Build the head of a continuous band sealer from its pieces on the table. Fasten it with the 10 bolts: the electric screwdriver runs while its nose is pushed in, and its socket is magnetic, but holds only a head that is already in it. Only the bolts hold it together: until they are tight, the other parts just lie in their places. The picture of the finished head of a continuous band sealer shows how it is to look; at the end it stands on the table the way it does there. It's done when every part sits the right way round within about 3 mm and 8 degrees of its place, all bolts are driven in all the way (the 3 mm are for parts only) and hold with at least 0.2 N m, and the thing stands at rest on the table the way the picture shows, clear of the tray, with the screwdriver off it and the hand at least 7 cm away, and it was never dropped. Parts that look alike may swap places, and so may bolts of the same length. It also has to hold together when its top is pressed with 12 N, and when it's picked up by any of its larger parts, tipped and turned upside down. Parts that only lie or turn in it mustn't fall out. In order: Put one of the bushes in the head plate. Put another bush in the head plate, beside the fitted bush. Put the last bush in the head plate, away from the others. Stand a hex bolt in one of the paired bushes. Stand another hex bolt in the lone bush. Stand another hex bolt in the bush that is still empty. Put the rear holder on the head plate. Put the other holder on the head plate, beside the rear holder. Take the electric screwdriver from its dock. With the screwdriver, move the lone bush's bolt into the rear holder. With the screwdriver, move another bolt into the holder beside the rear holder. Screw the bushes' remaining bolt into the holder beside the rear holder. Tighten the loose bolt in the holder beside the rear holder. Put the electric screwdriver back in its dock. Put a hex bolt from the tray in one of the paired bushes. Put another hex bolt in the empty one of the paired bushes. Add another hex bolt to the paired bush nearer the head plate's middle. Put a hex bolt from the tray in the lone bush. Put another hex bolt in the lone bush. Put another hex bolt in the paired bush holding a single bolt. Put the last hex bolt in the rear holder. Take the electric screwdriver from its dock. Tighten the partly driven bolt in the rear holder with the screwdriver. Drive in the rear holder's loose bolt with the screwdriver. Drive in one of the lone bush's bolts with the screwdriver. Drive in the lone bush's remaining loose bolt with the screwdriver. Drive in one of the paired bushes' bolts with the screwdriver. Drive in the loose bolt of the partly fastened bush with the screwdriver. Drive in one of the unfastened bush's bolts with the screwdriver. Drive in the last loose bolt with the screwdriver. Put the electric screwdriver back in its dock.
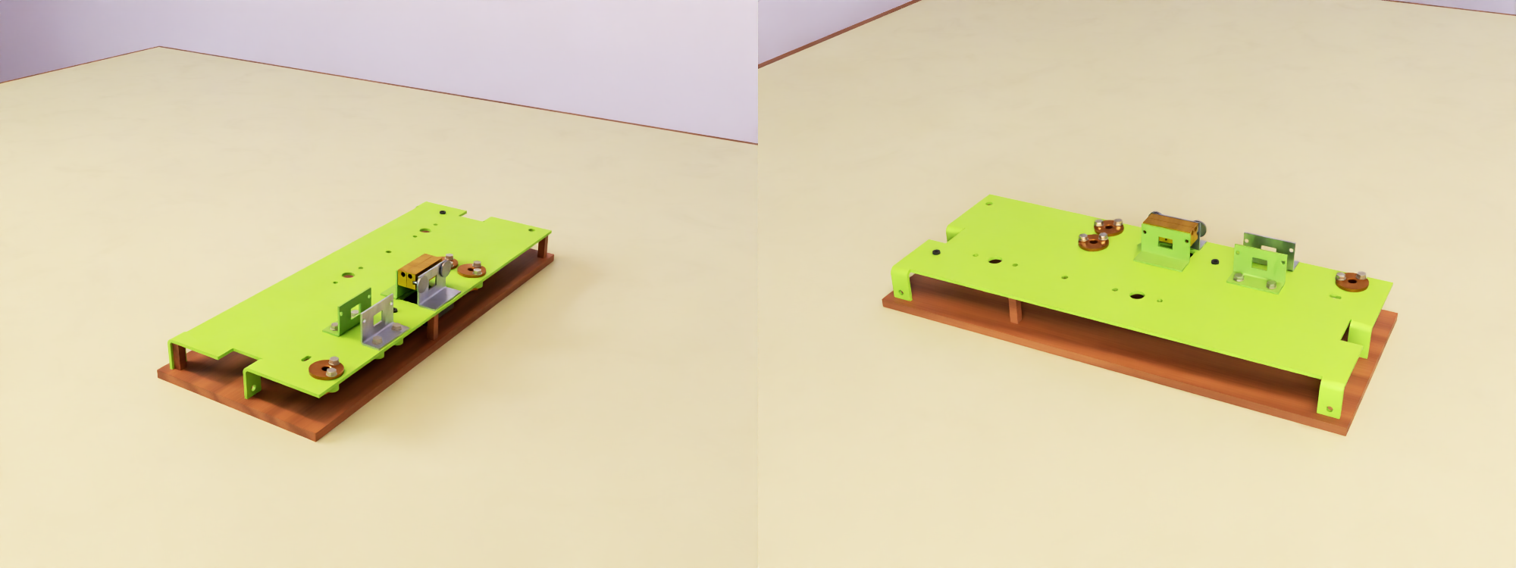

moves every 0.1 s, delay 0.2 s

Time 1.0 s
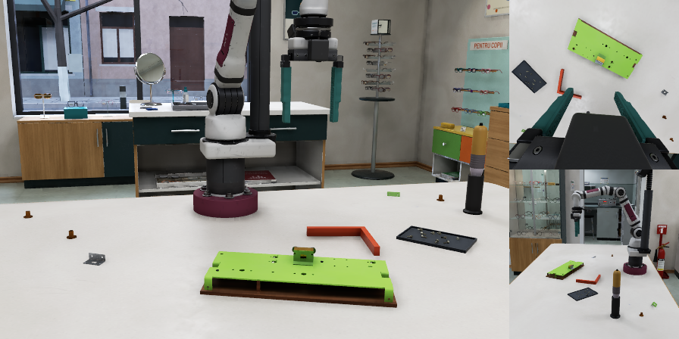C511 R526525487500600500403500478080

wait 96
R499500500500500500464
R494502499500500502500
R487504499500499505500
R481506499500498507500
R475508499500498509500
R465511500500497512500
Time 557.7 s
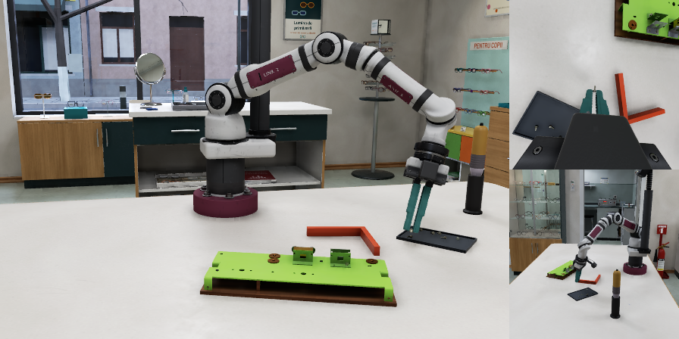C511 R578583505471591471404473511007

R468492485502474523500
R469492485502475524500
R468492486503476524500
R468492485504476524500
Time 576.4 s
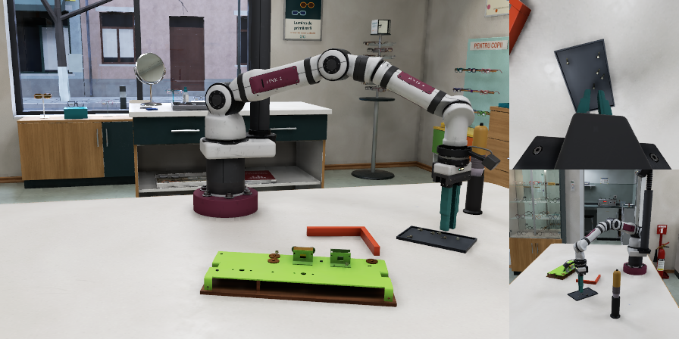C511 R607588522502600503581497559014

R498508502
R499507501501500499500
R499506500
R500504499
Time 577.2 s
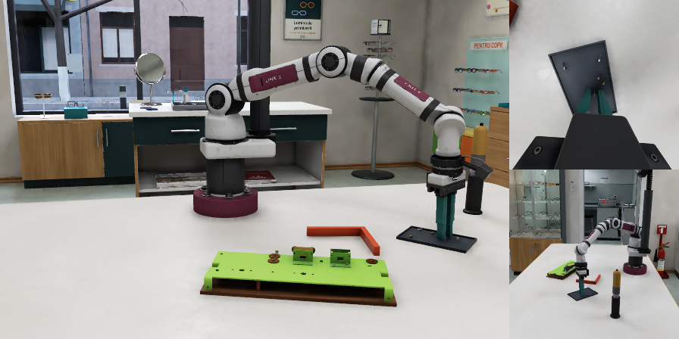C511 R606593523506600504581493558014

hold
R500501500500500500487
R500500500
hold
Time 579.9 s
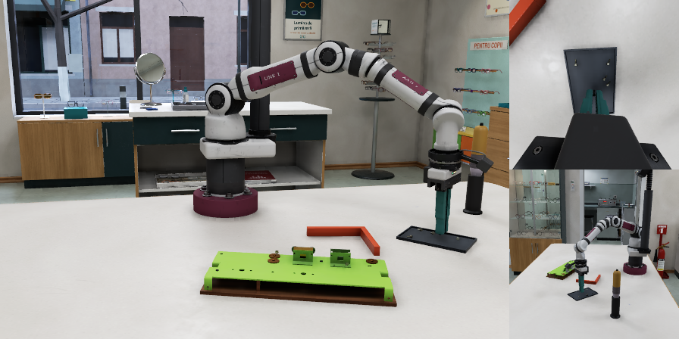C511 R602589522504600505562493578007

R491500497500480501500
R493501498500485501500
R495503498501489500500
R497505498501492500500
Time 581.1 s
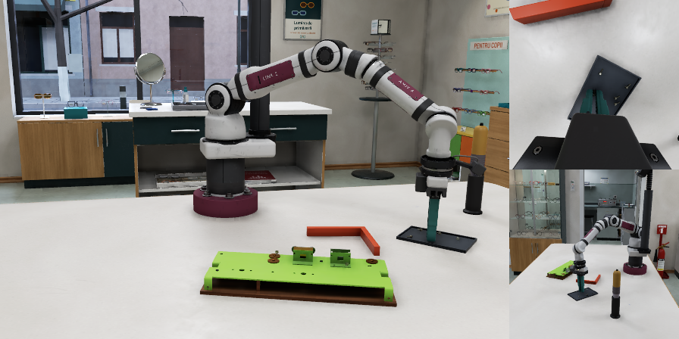C511 R597593520501600507525493597007

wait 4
R499500500500500500515
R499500500500500500508
R500500500
hold
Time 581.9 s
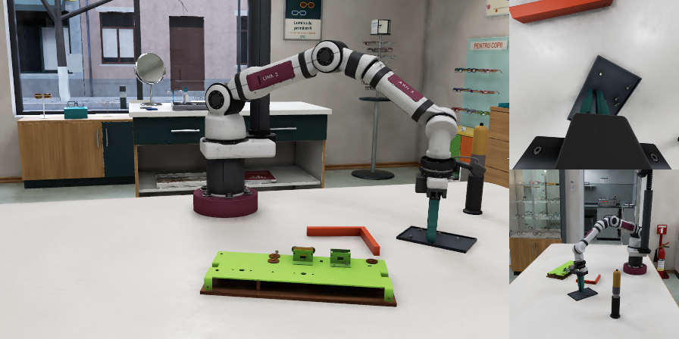C511 R597593520501600507525493597007

hold
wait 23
R500499500
R500498500
R501497501
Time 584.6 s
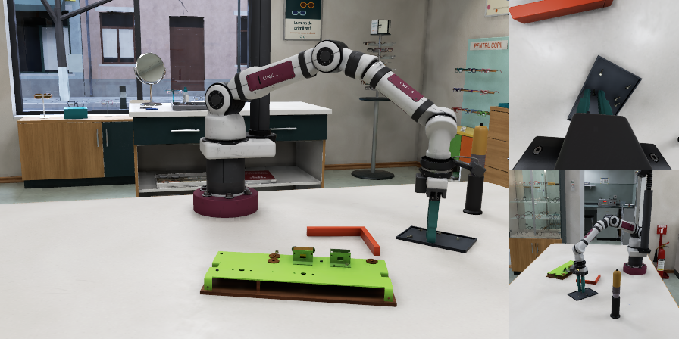C511 R597593520501600507525493597015

R501495501
R501492501
R501488500500501499500
R501484500502505498500
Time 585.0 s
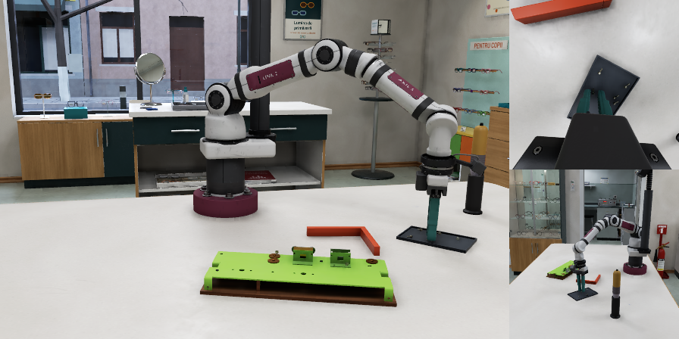C511 R597591520501600507525493597015

R501482501504511496500
R501485502507519494500
R501493503510526493500
R500498503512530493500
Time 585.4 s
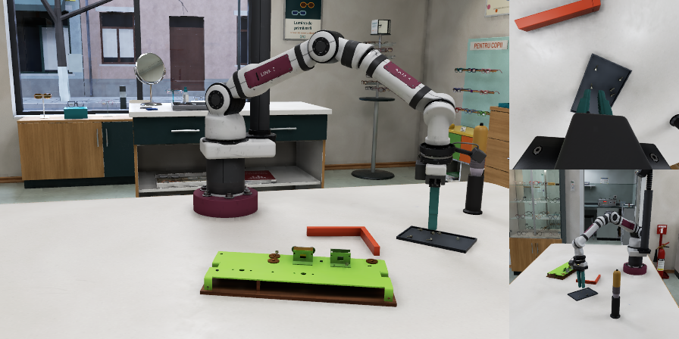C511 R598584521509599511539486591015

R500498502512531493521
R500498501511531494500
R500498501511531495500
R500499501511532496500
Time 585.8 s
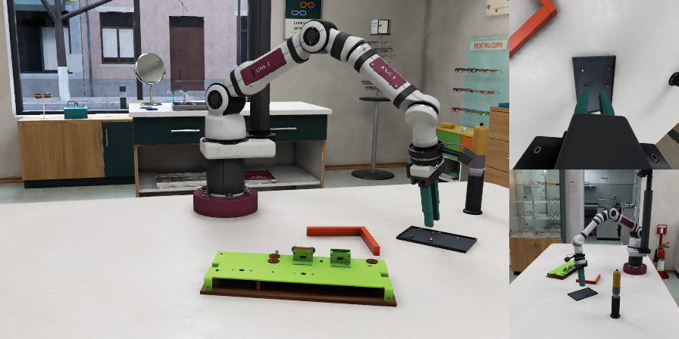C511 R598583522523595519568470567027

R500499501511532496500
R501499501511531497500
R500499501511531498500
R500499500510531498500
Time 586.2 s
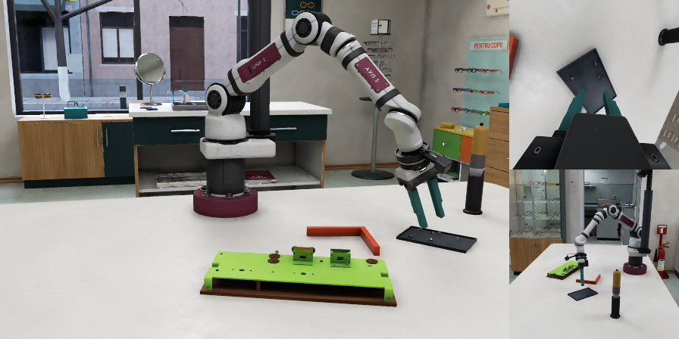C511 R598583522540590519588457519036

R499499500510532498500
R499500499509532499500
R498500500509532500500
R498499500509532500500
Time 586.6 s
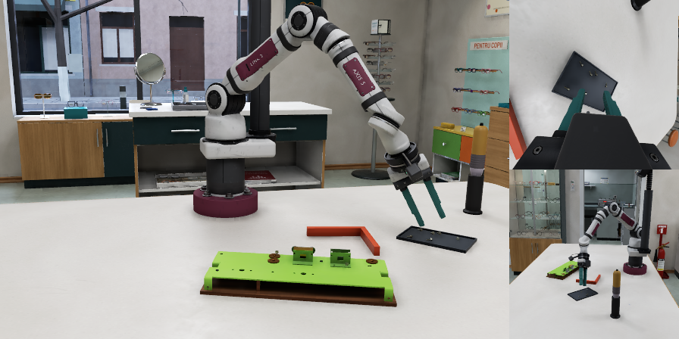C511 R598582522549586512586455477036

R498499500509532500500
R498499499508532500500
R497500499508532500500
R497500499507532499500
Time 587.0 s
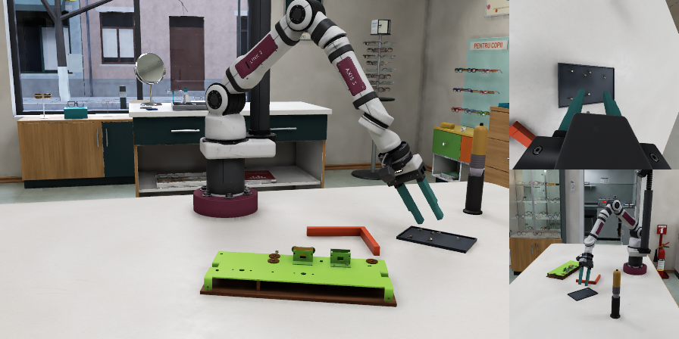C511 R597582522552585500565460435036

R497500499507532499500
R496500499507533500500
R496500499507533500500
R495500499507533499500
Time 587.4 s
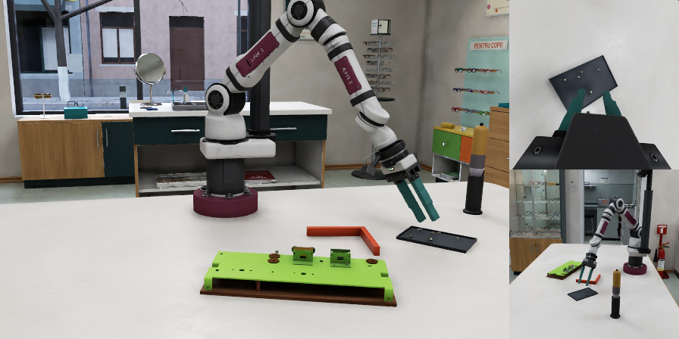C511 R596582521548586483521469407036

R495500499507532499500
R495500499507532498500
R495500500507532498500
R495501500507533498500
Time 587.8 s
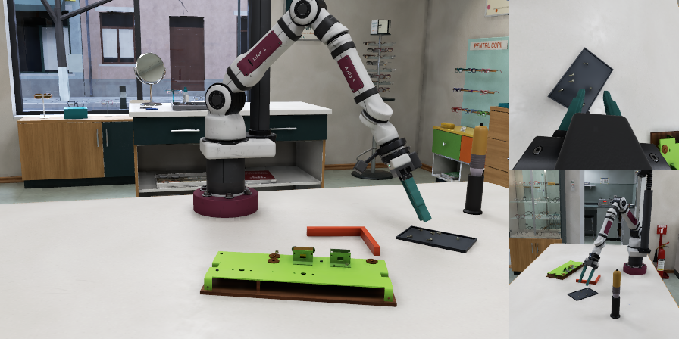C511 R594582520540587472481478404036

R495501500507533498500
R495501501507532498500
R495500502507532497500
R496501502508532497500
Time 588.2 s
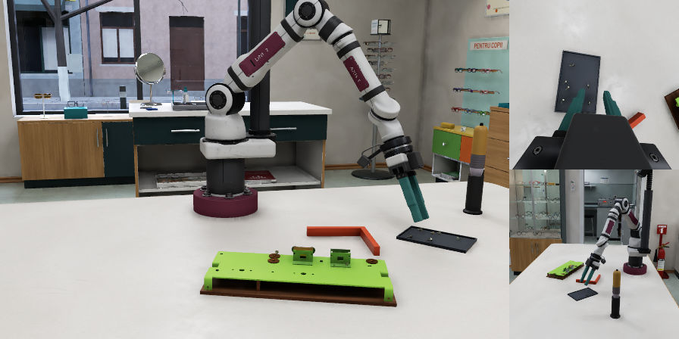C511 R592582520526590464434490426036

R497501501509532497500
R496500502509532497500
R496499502509532497500
R496500503510532497500
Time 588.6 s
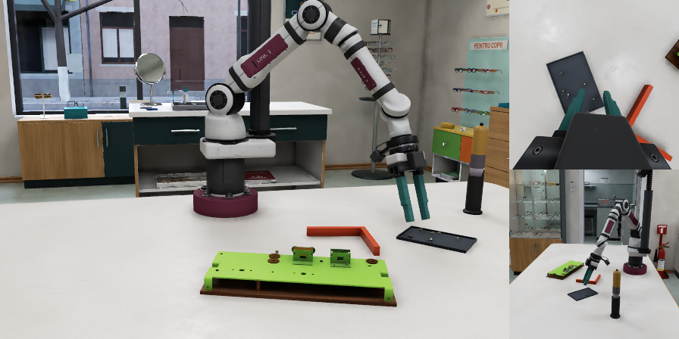C511 R590582521513593466407500464036

R496501503510531497500
R496500503511531497500
R497500503512531497500
R498500504512530498500
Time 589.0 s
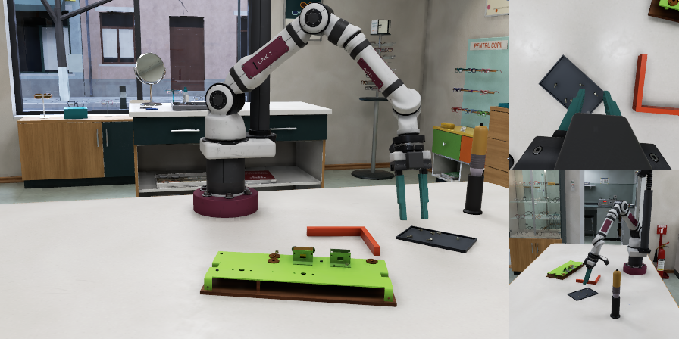C511 R588582523504597476401506510036

R498500504512529498500
R498500503511525499500
R498502502508519499500
R499505502506513499500
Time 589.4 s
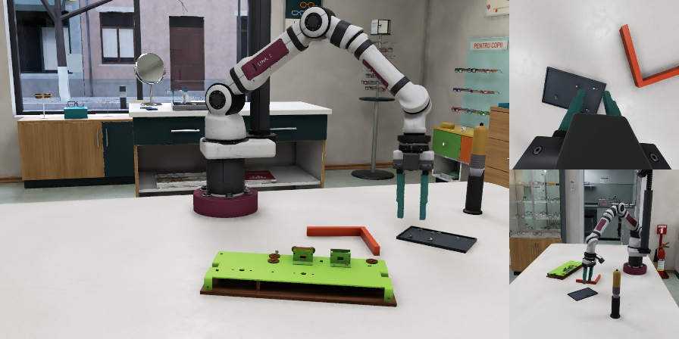C511 R587582524500600492413504550036

R500507501504508499500
R500507501503505500500
R500506501502503500500
R501504500
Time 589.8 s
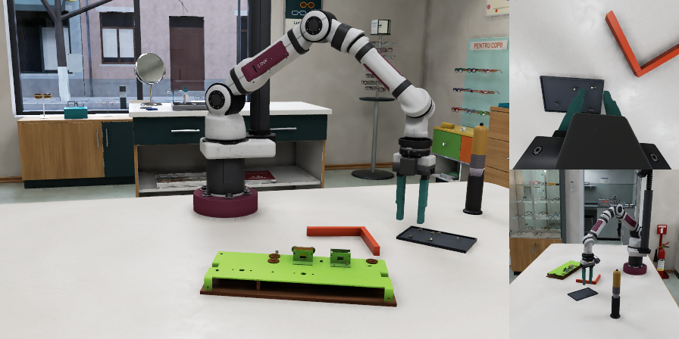C511 R587585525500600499422500562036

hold
hold
hold
hold
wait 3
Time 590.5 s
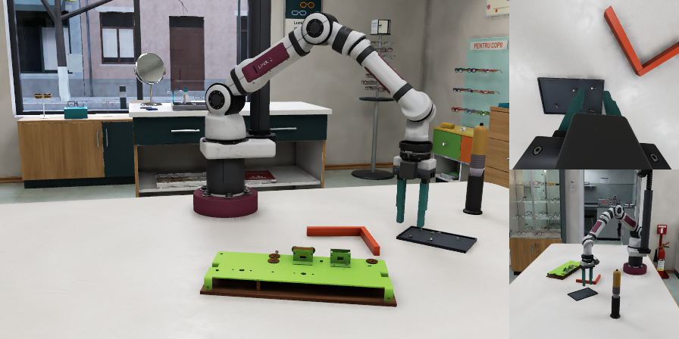C511 R587586525500600500422500563036

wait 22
R500501500500501500481
R499504499
R499507499
R500511499
R501512499
R501511500
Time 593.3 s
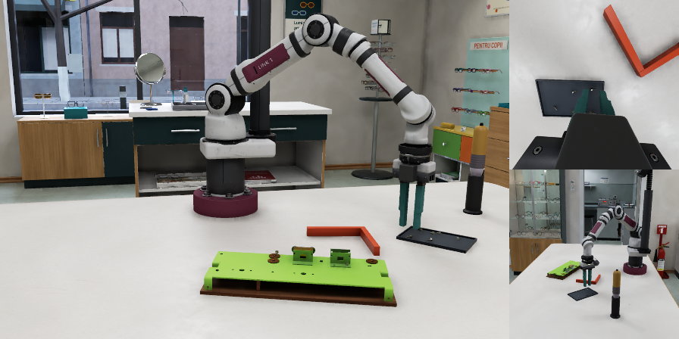C511 R587589525500600500423500563017

R500508501
R500506500
R500505500
R500504500
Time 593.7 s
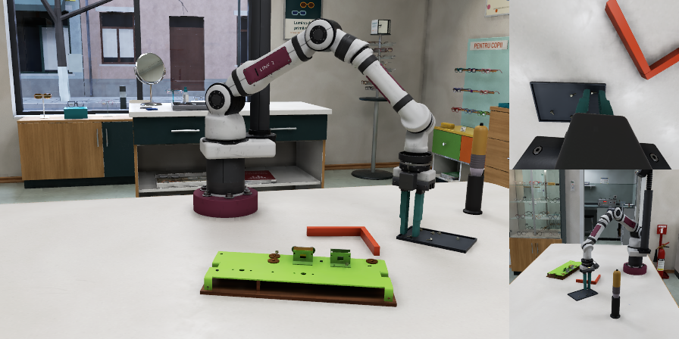C511 R587592525500600500423500563017

hold
R500501500
R500501500
R500501500
R500501500500500500484
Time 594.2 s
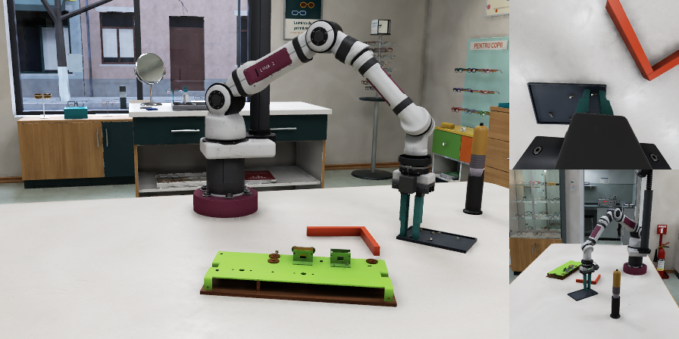C511 R587594525500600500423500563016

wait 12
R500500500
R500499501500499500500
R500497501500498500500
R501494501500497500500
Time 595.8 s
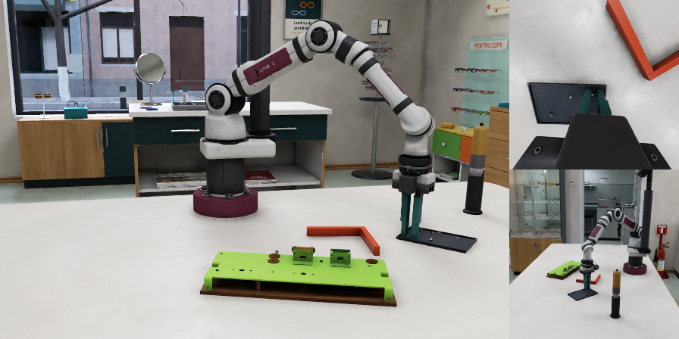C511 R587593525500600500423500563012

R502492501500495500500
R504492503500491500500
R505494505500487500500
R506497506500485500500
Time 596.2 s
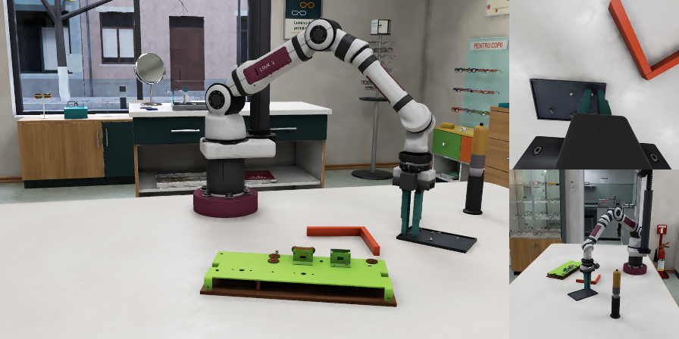C511 R588591525500600500419500558012

R506500505500486500500
R505502504500489500500
R504504502500492500500
R503506501500494500500
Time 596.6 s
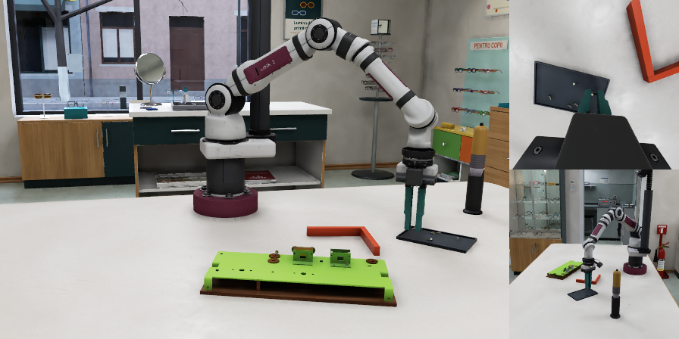C511 R590590527500600500409500541012

R502507501
R501506501500498500500
R501504500
R501502500500499500500
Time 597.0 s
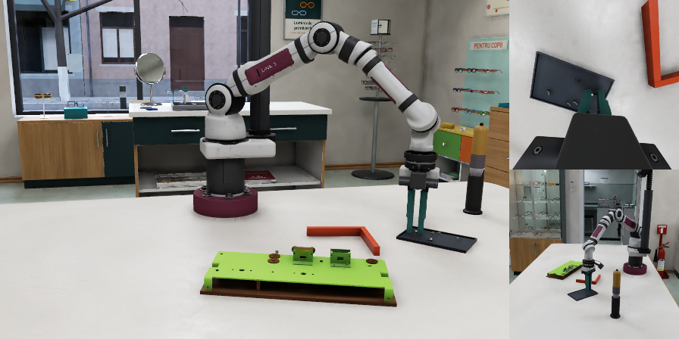C511 R591592528500600500406500535012

R501502500
hold
hold
hold
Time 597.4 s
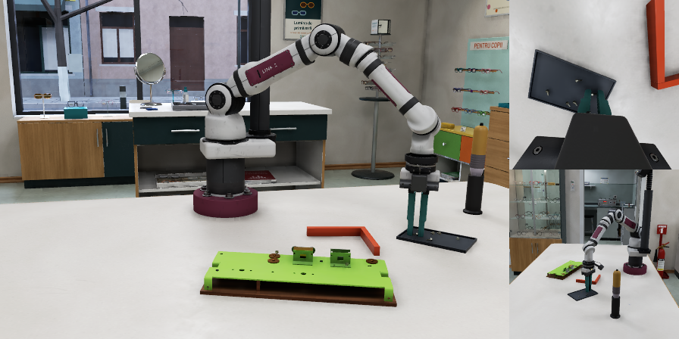C511 R592593528500600500406500533012

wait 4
R500501501500500500514
R500501501500500500509
R500501500
hold
hold
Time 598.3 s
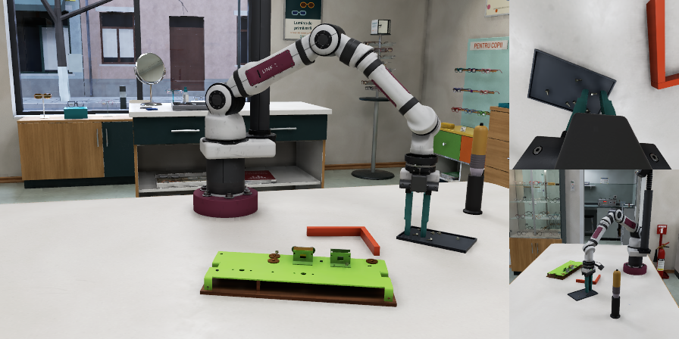C511 R591593528500600500406500533022

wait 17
R500500500
R500499499
R499497499
R499496499500501500500
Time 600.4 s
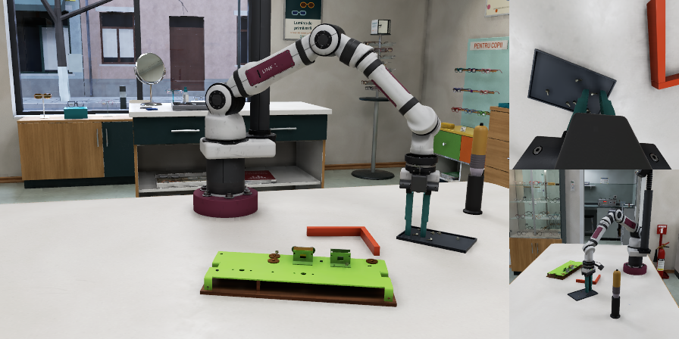C511 R591593528500600500406500533021

R500494499500502500500
R501493499500503500500
R502493498500507501500
R502493498500511501500
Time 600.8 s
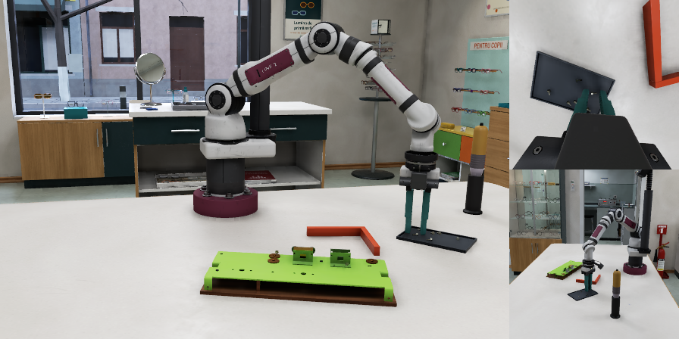C511 R591591528500600500407500536021

R503493497500518501500
R505493495500526502500
R505494493500531503500
R505494493500533502508
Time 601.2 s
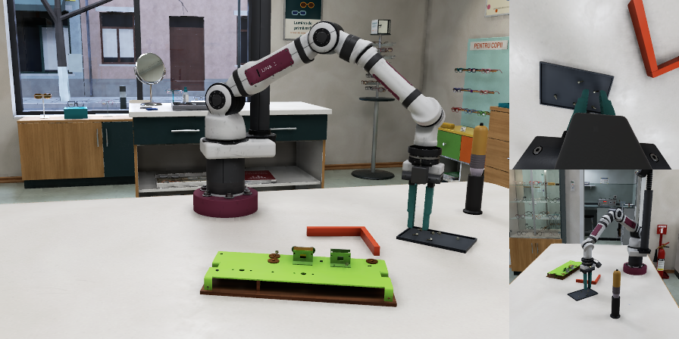C511 R593588526498600500419498558021

R505494493499533502500
R506494493499533502500
R506494493498533502500
R505494494498533502500
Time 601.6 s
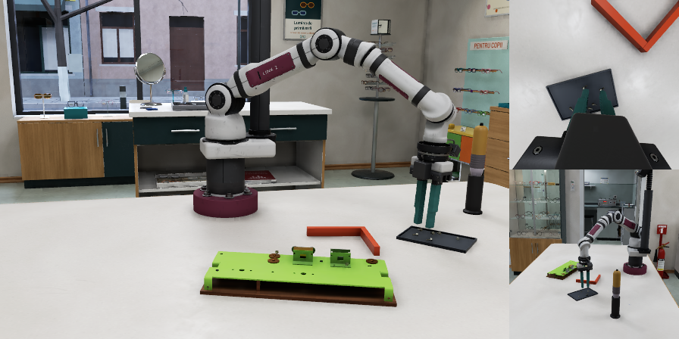C511 R595586524494600501455496589021

R505494494498533502500
R505495494498532502500
R505497494498527501500
R504500495499520501500
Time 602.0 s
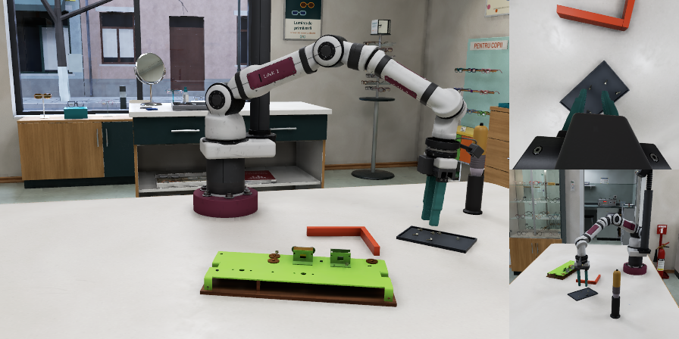C511 R597583521492600502501498600029

R502502496499514501500
R501505497499509500500
R501506499499506500500
R501506499499504500500
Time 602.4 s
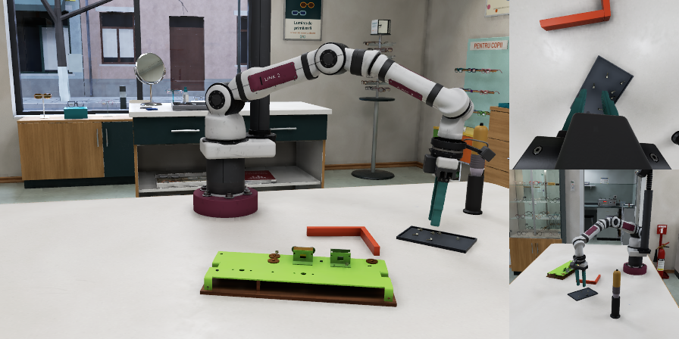C511 R598584519491600502524500597029

R501504499
hold
hold
R500500500
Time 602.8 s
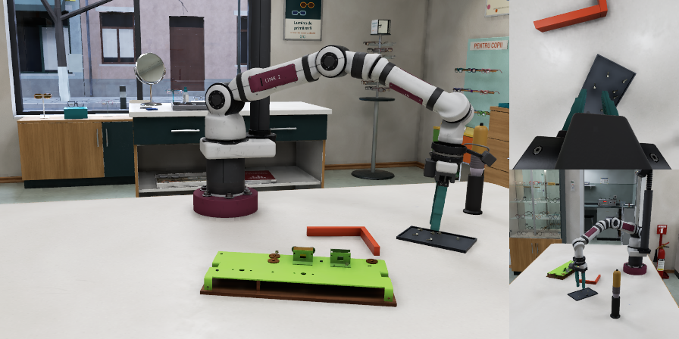C511 R598585519491600502527500596029

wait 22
R500500500500500500485
R500502500
R500505500
R500509500
R500511501501501500500
R500511501
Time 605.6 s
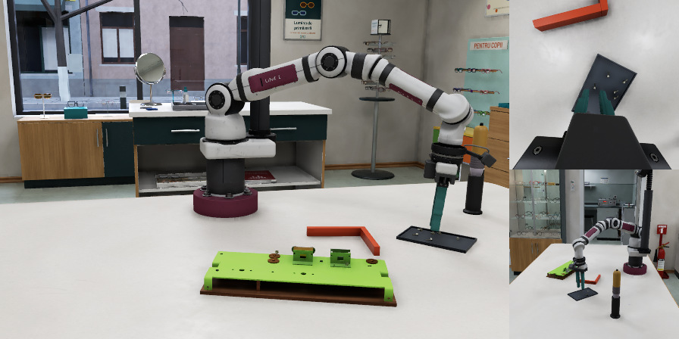C511 R598586519491600502527501596014

R500510500
R501507499
R501506499
R501505499
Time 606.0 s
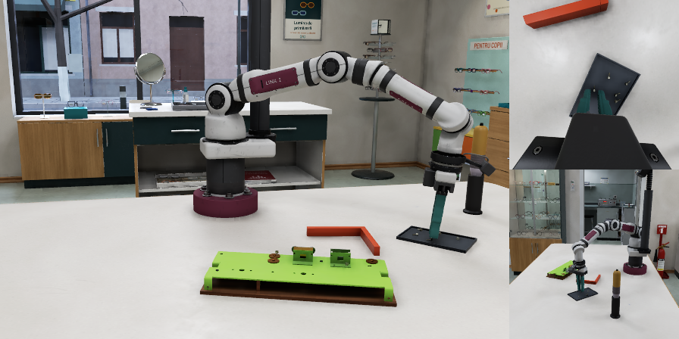C511 R598591519491600503528500596014

R501503500
R500501500
R500501500
R500501500
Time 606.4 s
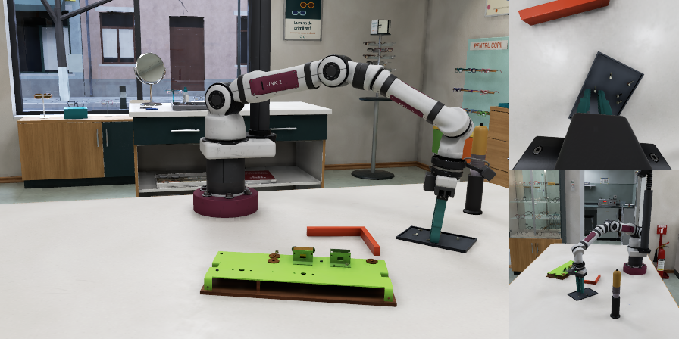C511 R599593519491600503528500596014

R500502500
R500501500500500500486
hold
hold
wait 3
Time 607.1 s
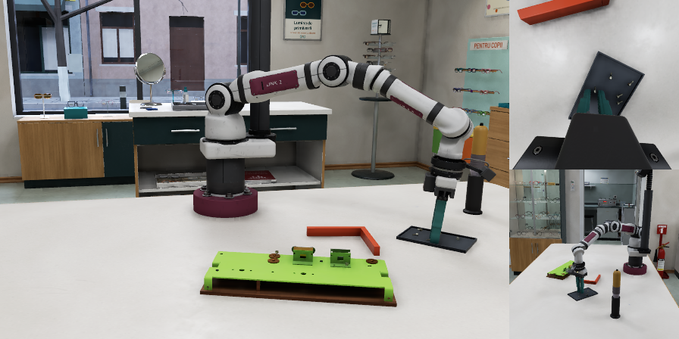C511 R599593519491600503528500596014

hold
hold
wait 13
R499499500
R498498500
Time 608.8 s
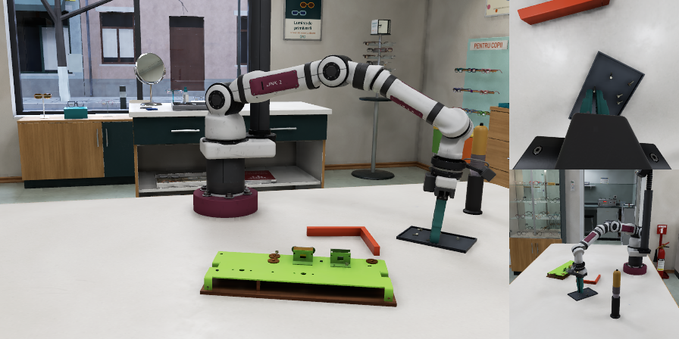C511 R599593519491600503528500596007

R497496498501499500500
R495493497502498500500
R491491495504498500500
R483489491507496500500
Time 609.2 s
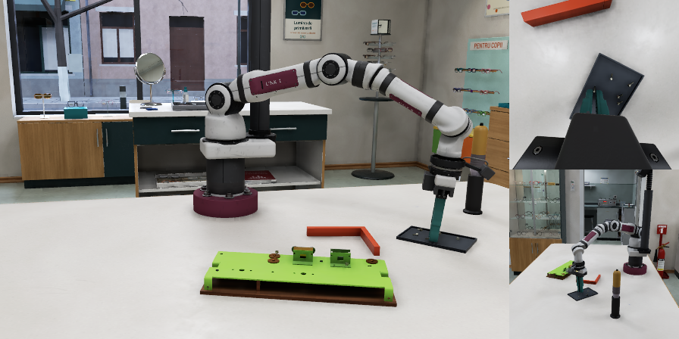C511 R597592518491600504527498596007

R475488485510494499500
R467488479514493497500
R460487475516492494500
R455487476517491491500
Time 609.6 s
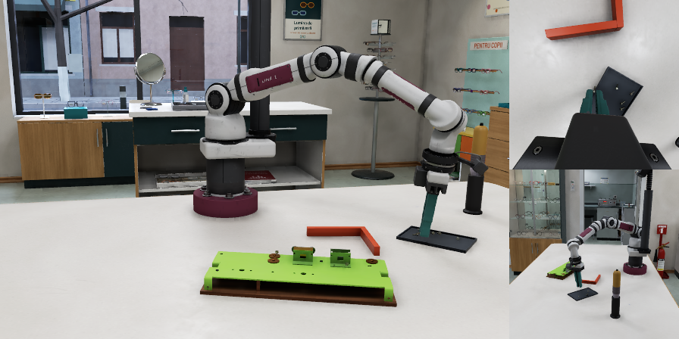C511 R590587514493599514520488597007

R453488477517491488500
R452490477516493485500
R453491475515494482500
R454491475513495479500
